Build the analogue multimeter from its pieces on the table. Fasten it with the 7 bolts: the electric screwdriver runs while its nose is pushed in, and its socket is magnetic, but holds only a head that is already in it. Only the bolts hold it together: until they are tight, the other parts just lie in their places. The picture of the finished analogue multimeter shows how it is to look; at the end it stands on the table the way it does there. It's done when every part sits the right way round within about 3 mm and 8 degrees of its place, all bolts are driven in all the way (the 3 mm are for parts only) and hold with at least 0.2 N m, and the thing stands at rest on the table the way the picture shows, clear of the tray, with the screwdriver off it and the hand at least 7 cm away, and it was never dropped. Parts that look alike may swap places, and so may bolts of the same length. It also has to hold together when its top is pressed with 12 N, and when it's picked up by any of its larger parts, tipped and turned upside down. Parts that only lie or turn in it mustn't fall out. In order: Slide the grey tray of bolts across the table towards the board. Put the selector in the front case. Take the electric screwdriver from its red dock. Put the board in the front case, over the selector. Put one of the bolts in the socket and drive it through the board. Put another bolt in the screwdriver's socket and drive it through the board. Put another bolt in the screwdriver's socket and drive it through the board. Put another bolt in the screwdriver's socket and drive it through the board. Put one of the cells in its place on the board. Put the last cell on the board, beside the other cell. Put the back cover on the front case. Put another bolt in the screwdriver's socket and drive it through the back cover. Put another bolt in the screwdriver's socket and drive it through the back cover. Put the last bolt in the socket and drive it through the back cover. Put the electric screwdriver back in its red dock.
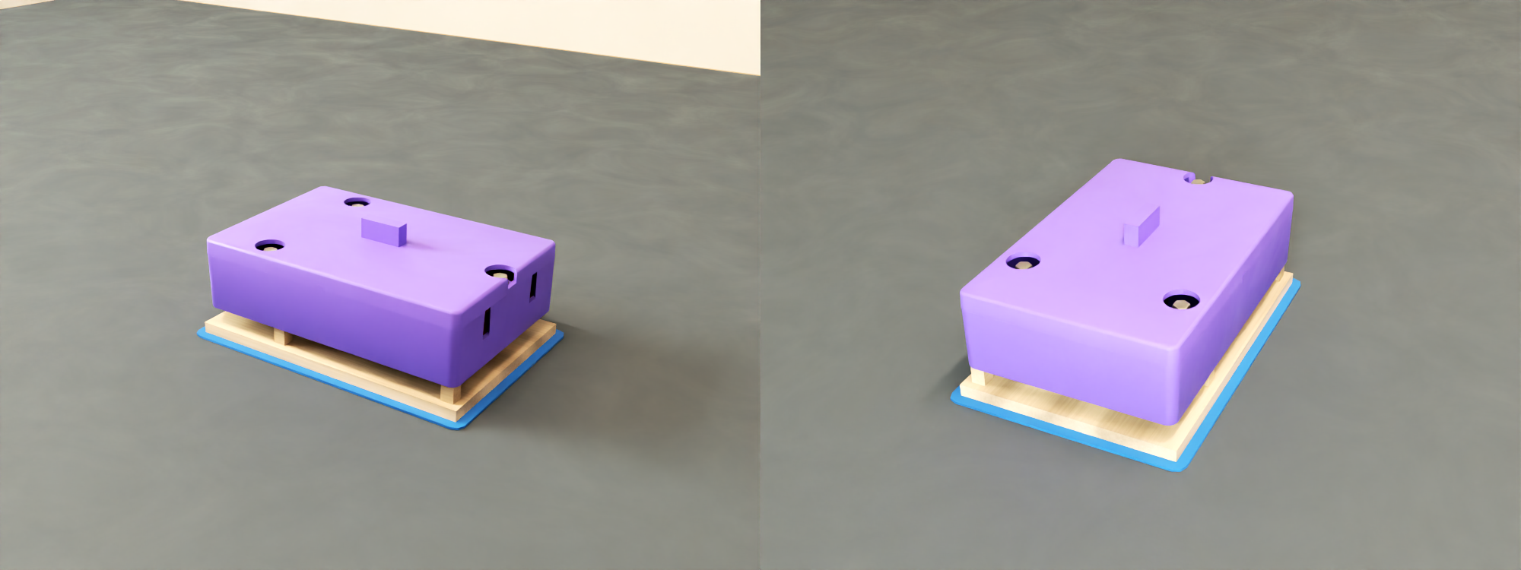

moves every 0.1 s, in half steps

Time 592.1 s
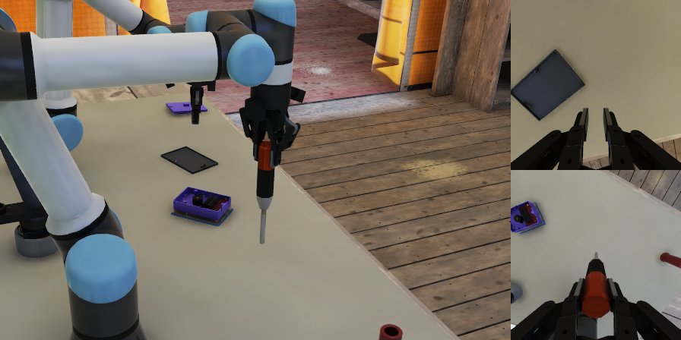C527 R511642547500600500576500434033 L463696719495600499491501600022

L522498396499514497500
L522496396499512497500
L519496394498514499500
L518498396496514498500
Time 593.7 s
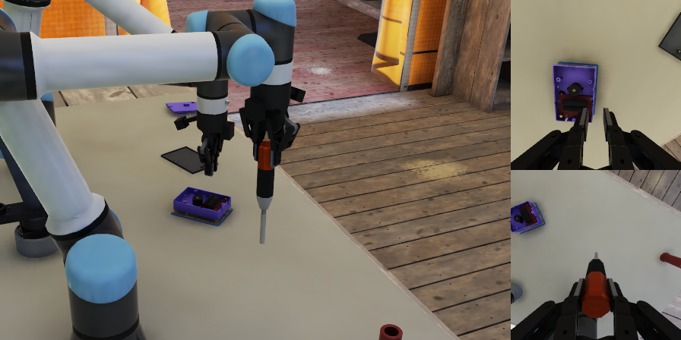C527 R511642547500600500576500434033 L480692629499600500532500595022

L514524430498510499500
L509528460499508497500
L503526484
L502516496498502499500
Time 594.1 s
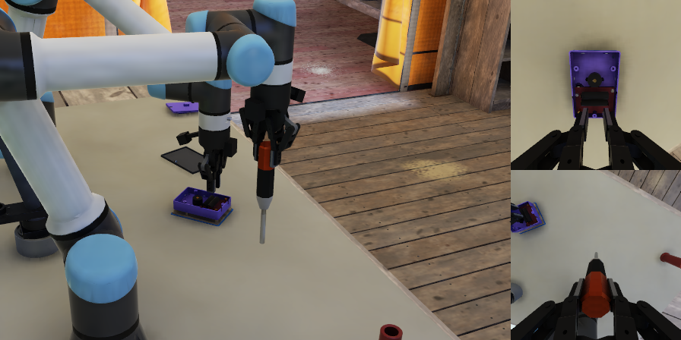C527 R511642547500600501576500434033 L482697618500600500537500593022

hold
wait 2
L500500500
hold
hold
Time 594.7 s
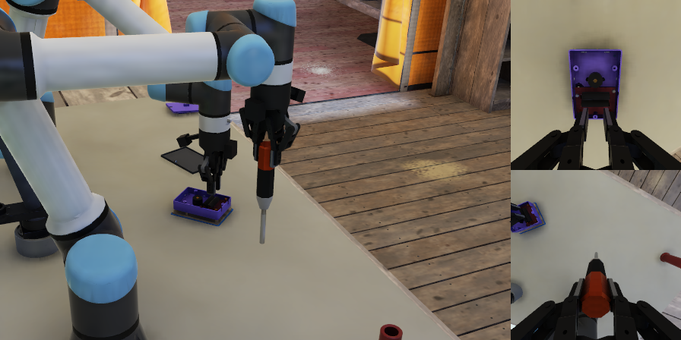C527 R511642547500600501576500434033 L482698618500600500538500593022

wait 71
L500504500
L500508500
L500510500
L500510500
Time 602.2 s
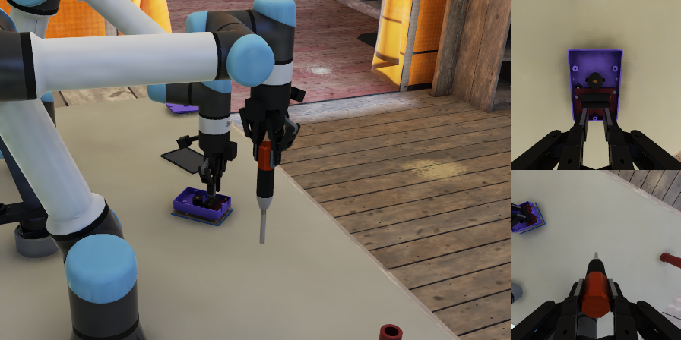C527 R511642547500600501576500434033 L482699618500600500538500593022

L498510499
L498510499
L501512498
L500512500
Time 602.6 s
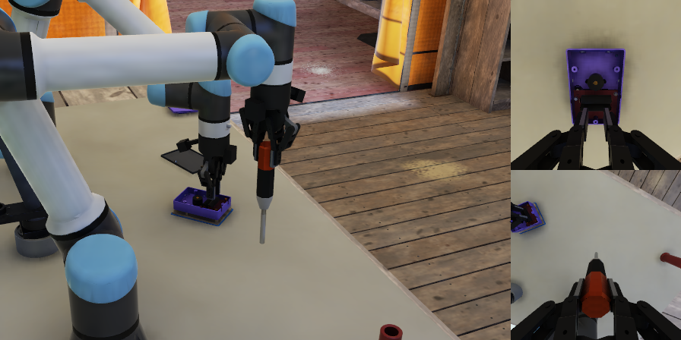C527 R511642547500600501576500434033 L482702618500600500538500593022

L498512499
L498510499
L500508500
L500504500
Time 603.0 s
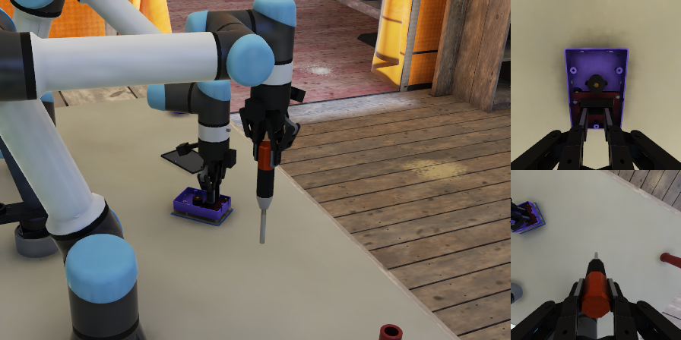C527 R511642547500600501576500434033 L482704618500600500538500593022

L500504500
L500504500
L499504502
L499504502
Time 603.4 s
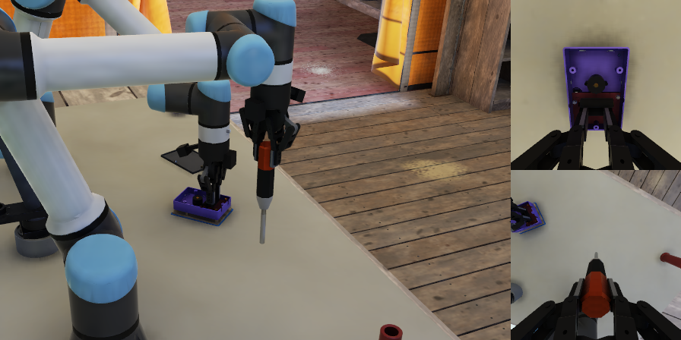C527 R511642547500600501576500434033 L482705618500600500538500593022

L500500500
hold
hold
hold
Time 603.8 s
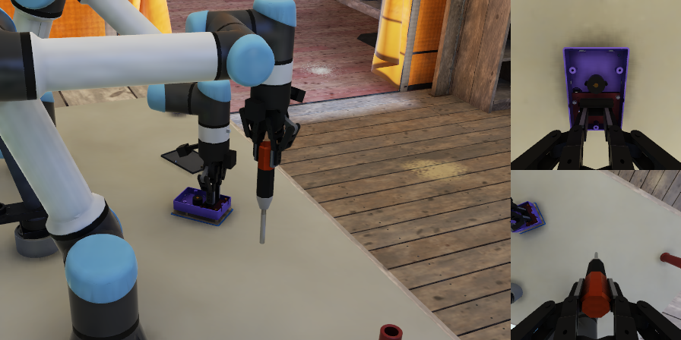C527 R511642547500600501576500434033 L482705618500600500538500593022

hold
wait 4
L498502499
hold
L500502500
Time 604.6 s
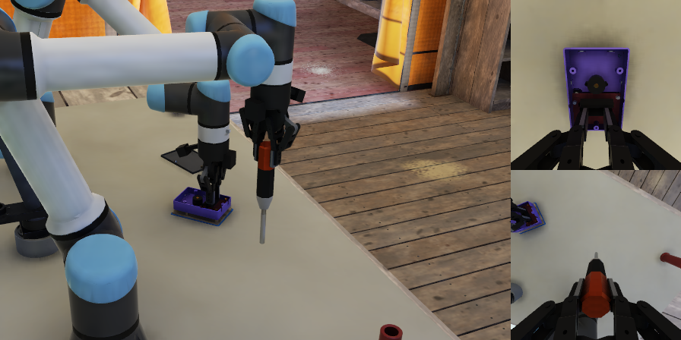C527 R511642547500600501576500434033 L482705618500600500538500593022

L503502499
hold
L501502498
L503502499
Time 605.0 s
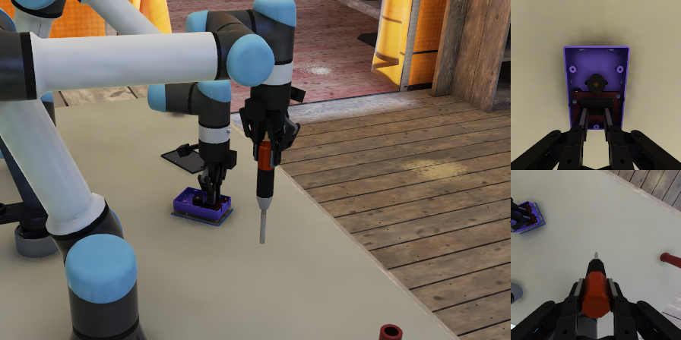C527 R511642547500600501576500434033 L482705618500600500538500593022

hold
hold
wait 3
L501502498
hold
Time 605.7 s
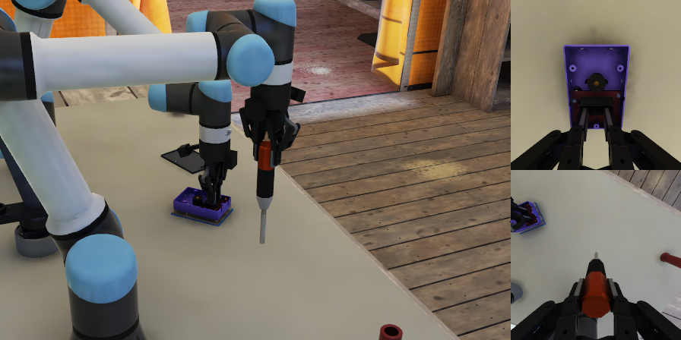C527 R511642547500600501576500434033 L483705617500600500538500593022

L500502500
hold
hold
hold
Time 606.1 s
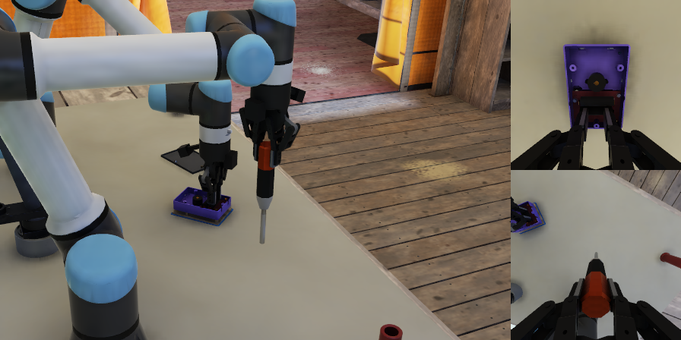C527 R511642547500600501576500434033 L483705617500600500538500593022

L500500500
hold
L500498500
L500494500
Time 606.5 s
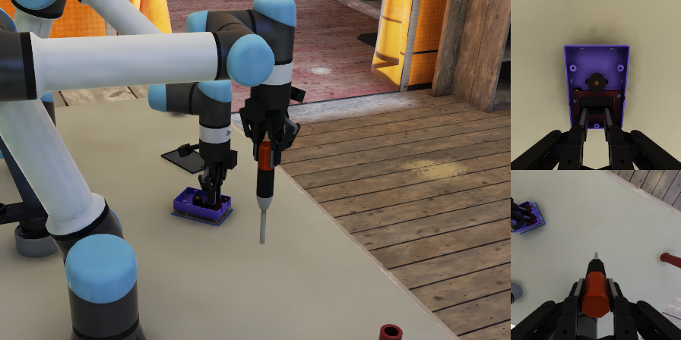C527 R511642547500600501576500434033 L483704617500600500538500593022

L500492500
L501488503
L501480503
L502476501
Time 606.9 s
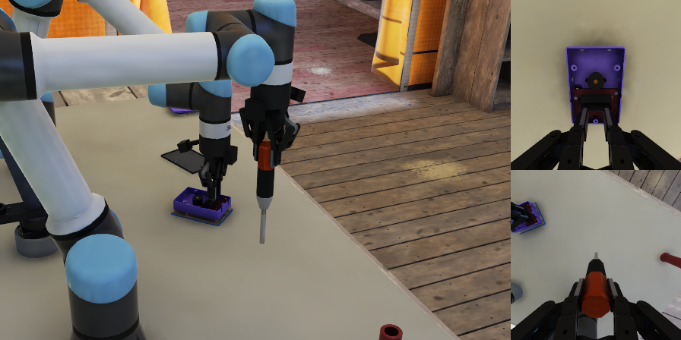C527 R511642547500600501576500434033 L483701618500600500538500593022

L500478500
L500484500
hold
hold
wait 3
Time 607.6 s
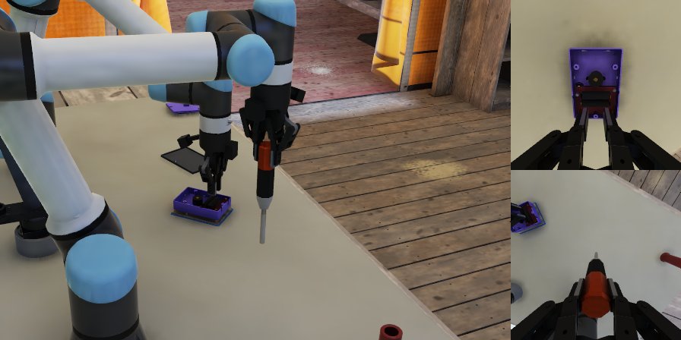C527 R511642547500600501576500434033 L483698618500600500538500593022

hold
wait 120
L499496502500500500495
L498484510500498500500
L496472524500494500500
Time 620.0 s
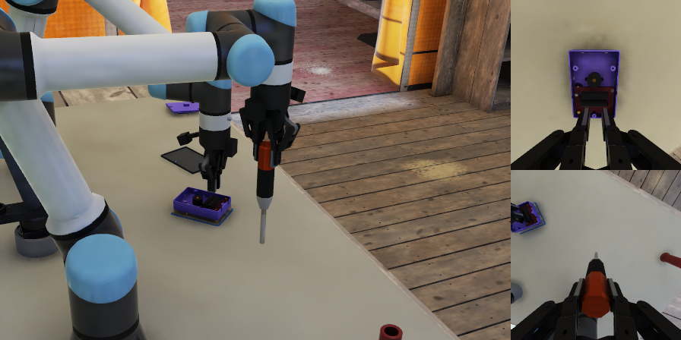C527 R511642547500600501576500434033 L482696619500600500536500593017

L491470553500490500500
L486478581499488502500
L483490597499488502500
L483498602499488502500
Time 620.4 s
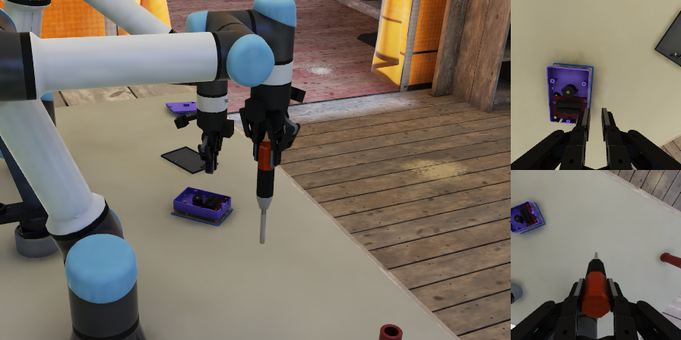C527 R511642546500600501575501434033 L479692637500600499528501596017

L482500599501486503500
L481498601501486503500
L481500601501486503500
L483500602501486503500
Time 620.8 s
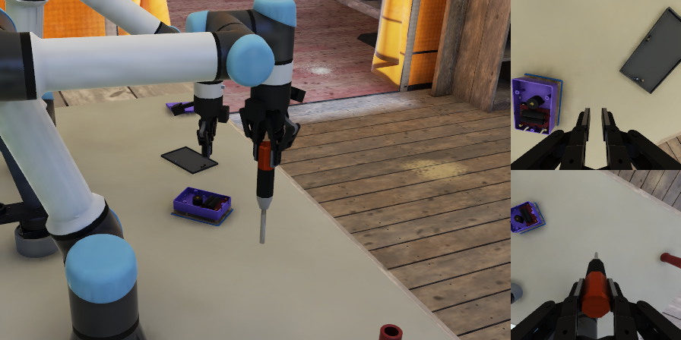C527 R511642547500600501576501434033 L475692659498600498518502598017

L483502602501488503500
L484500600502488501500
L485500601502486501500
L486500599503486503500
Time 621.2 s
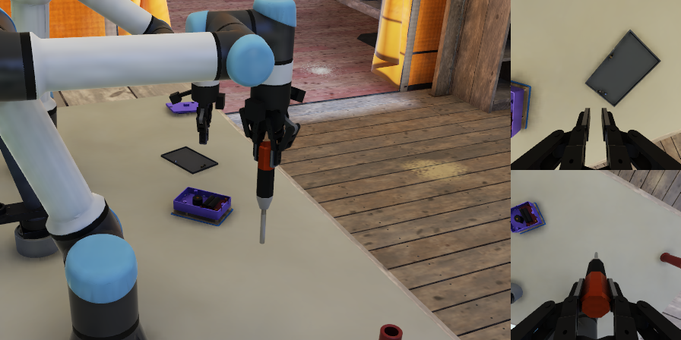C527 R511642547500600501576501434033 L472692681498600498508502600017

L482504604503486503500
L479504605501486503500
L478504602501488503500
L478504602501488503500
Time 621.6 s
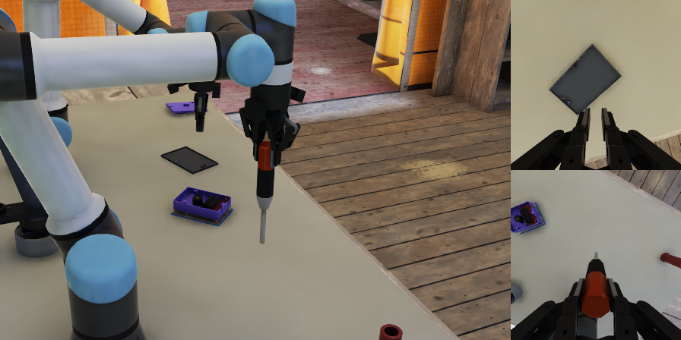C527 R511642547500600501576501434033 L467693704496600497498503600017

L479504600502486501500
L482506599504486502500
L483504597503486503500
L483502597501486503500
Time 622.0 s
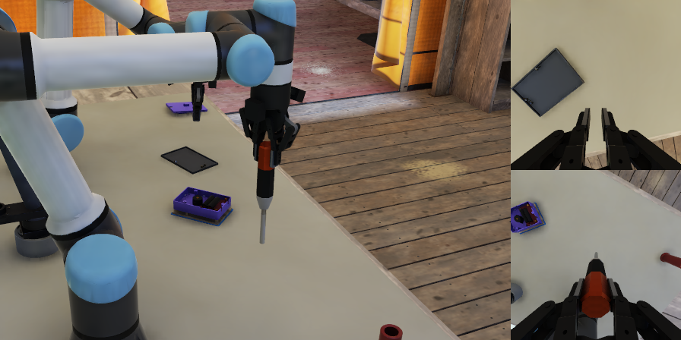C527 R511642547500600501576500434033 L463694725495600497488502599017

L482502595501488503500
L481504597501488503500
L483500597502488501500
L483500602502486501500
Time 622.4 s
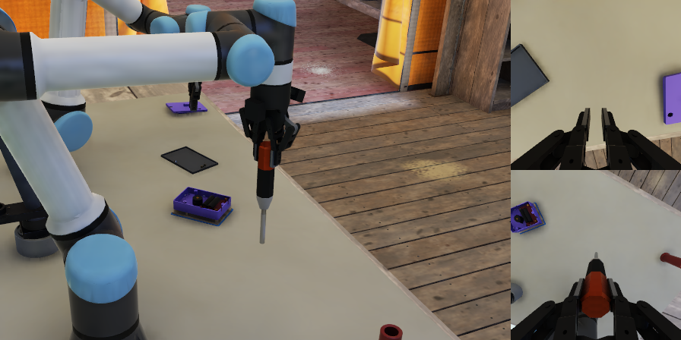C527 R511642547500600501576501434033 L459694747495600497478502598017

L483500602504486502500
L481504601503486503500
L481504601501486503500
L481504601502486501500
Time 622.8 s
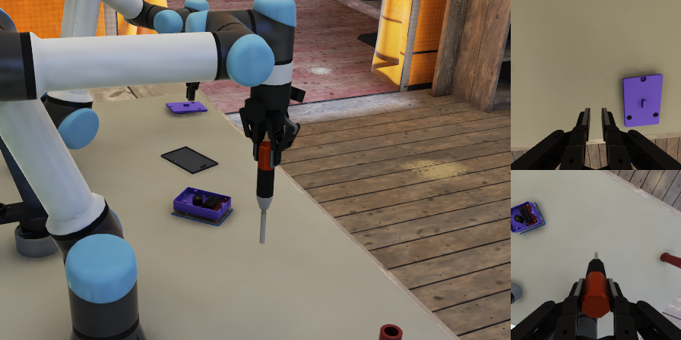C527 R511642547500600501576500434033 L455695769493600497468501595017

L484506600502488501500
L484512598501488503500
L487520584501488503500
L488528565502490501500
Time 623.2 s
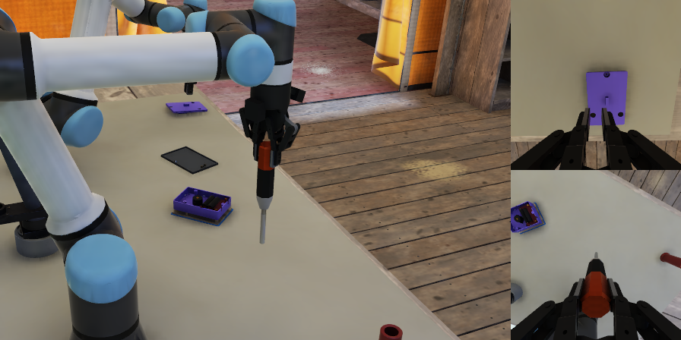C527 R511642547500600501576500434033 L452698789492600496459500591017

L494528539503494499500
L499524517502496501500
L500512504
hold
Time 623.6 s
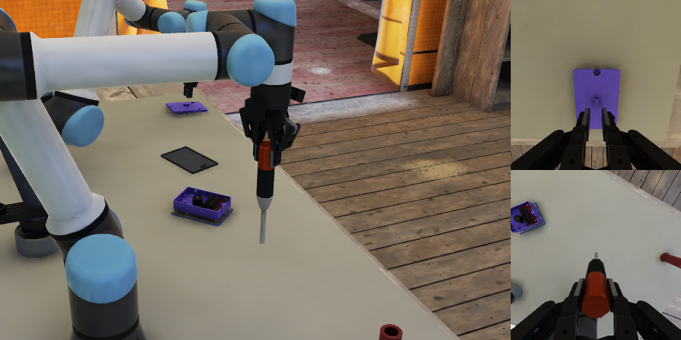C527 R511642547500600501576500434033 L451702792492600496457500590017

hold
hold
hold
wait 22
L500506500
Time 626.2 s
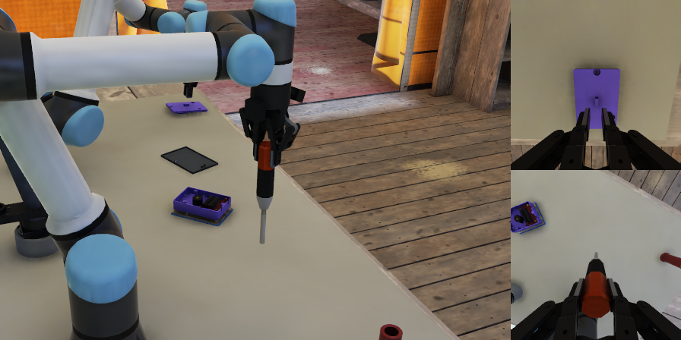C527 R511642547500600501576500434033 L451702792492600497457499590017

L498516499501500498500
L496524498
L497526501
L497524501498500499500
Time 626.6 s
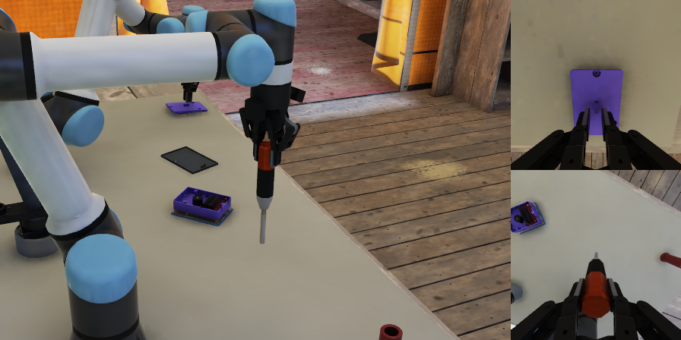C527 R511642547500600501576500434033 L451707792493600497457500590017

L497520501
L498514499
L498512499
L500508500
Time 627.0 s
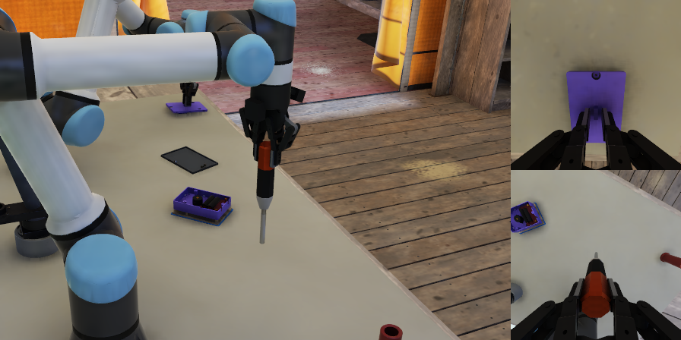C527 R511642547500600501576500434033 L450710792493600496457500590017

L500506500
hold
hold
L500500500500500500483
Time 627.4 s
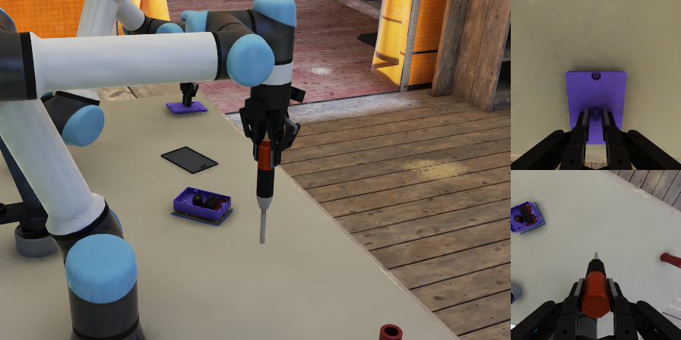C527 R511642547500600501576500434033 L450711792493600496457500590016

hold
hold
hold
hold
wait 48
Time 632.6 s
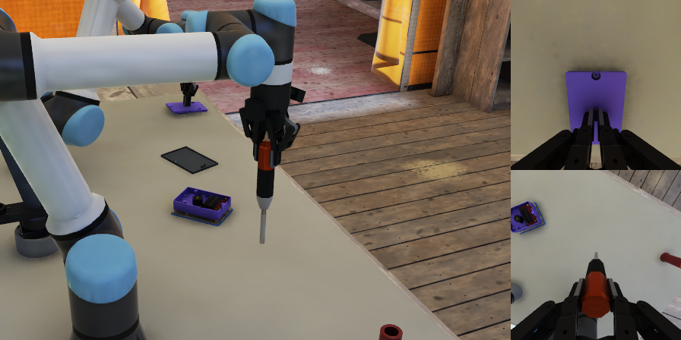C527 R511642547500600501576500434033 L450711792493600496457500590004

L500494500
L500482500
L501464487503494499500
L503446464503480499500
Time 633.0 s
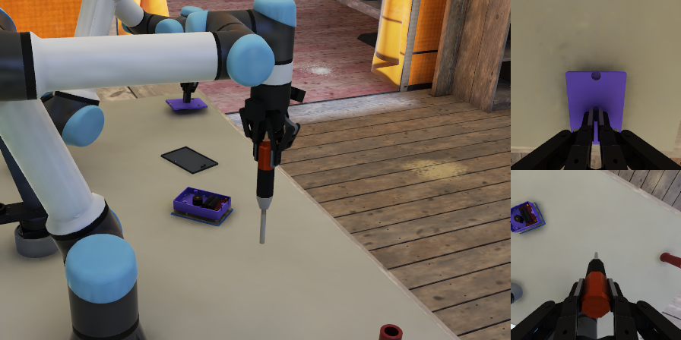C527 R511642547500600500576500434033 L450705790494600497454500589004

L505444439502468501500
L508460418502462501500
L509478406502462501500
L512486400502462501500
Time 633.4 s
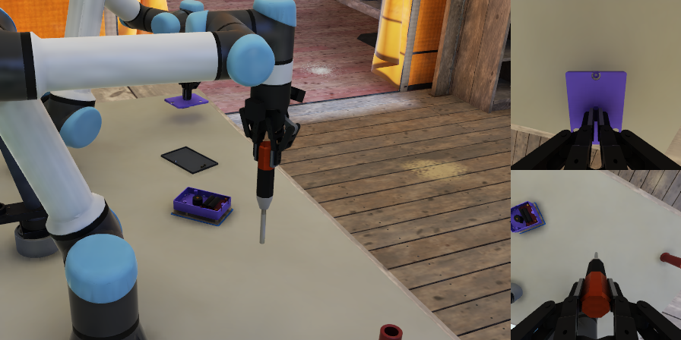C527 R511642547500600500576500434033 L452698772494600498431498572004

L514488396502462501500
L512492400502462501500
L513492398501462498500
L511494397501462498500
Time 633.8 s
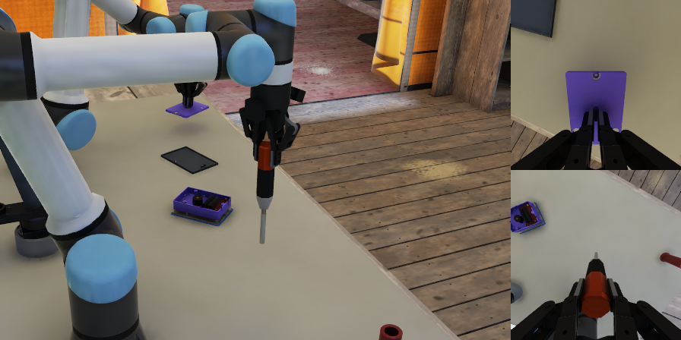C527 R511642547500600500576500434033 L455696750495600498413497549004

L512494400502462501500
L515496399502462501500
L514496401500462500500
L511494402501462498500
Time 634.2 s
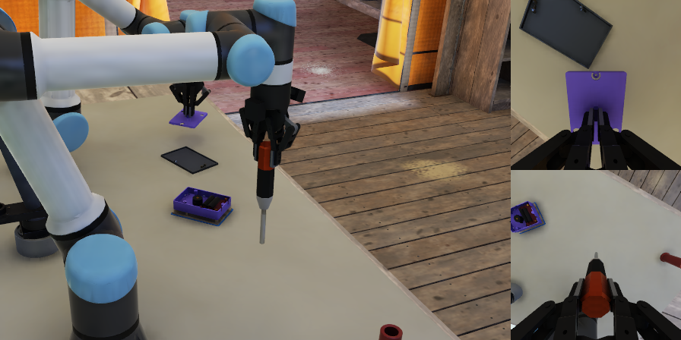C527 R511642547500600500576500434033 L457695728496600498403496522004

L510494399501462498500
L510494404501464498500
L511494402500462500500
L511494397500462500500
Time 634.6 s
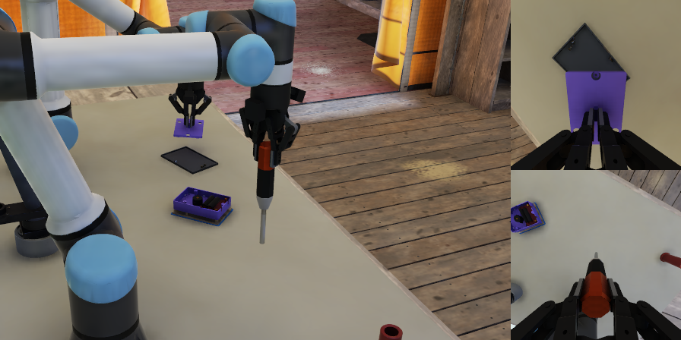C527 R511642547500600500576500434033 L460694706496600499400496493004

L512494400501462498500
L512492400499462497500
L511490397499462497500
L510492399501462498500
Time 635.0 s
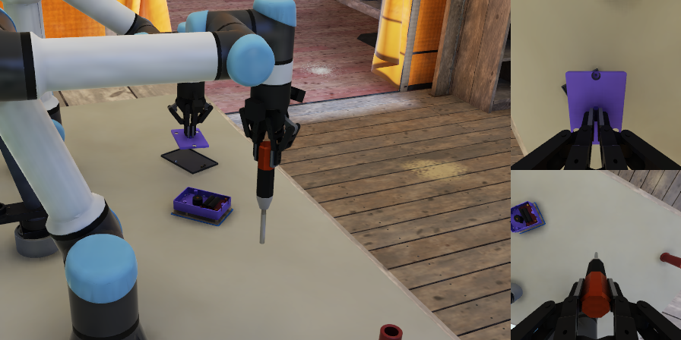C527 R511642547500600500576500434033 L462692684498600499406498465004

L511496397500462500500
L512498400498462499500
L512498400499462497500
L512498400501462498500
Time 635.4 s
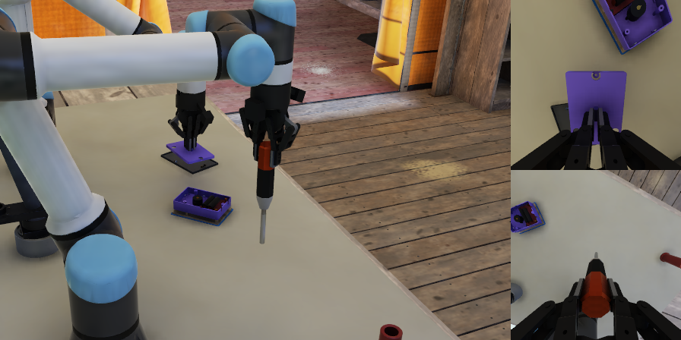C527 R511642547500600500576500434033 L464691661498600500420499440004

L513496398501462498500
L514494401499462497500
L515494404499462497500
L516500402499462497500
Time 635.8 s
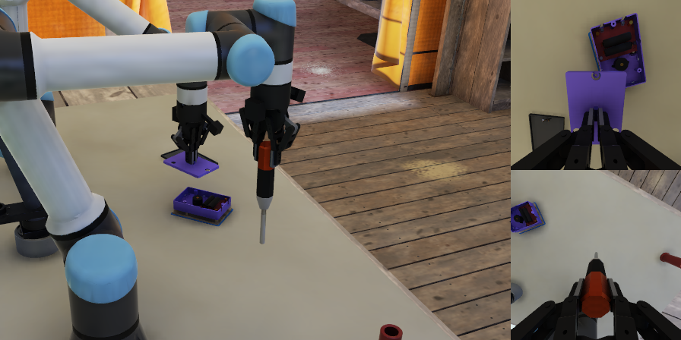C527 R511642547500600500576500434033 L467690640499600501441500419004

L513508407499464497500
L510516419498468499500
L507522440498474499500
L504526467498482499500
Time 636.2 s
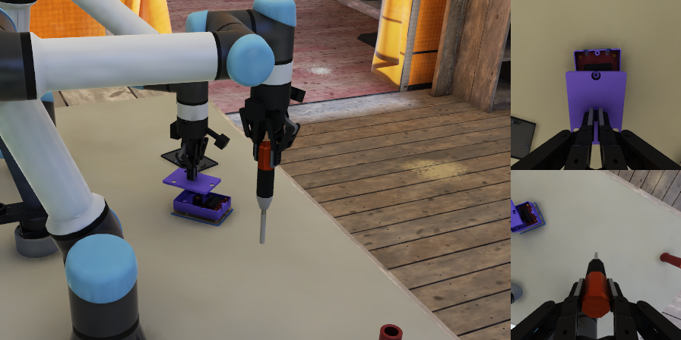C527 R511642547500600500576500434033 L469694624499600501460500408004

L501520487499490497500
L501510498
hold
L502500501
hold
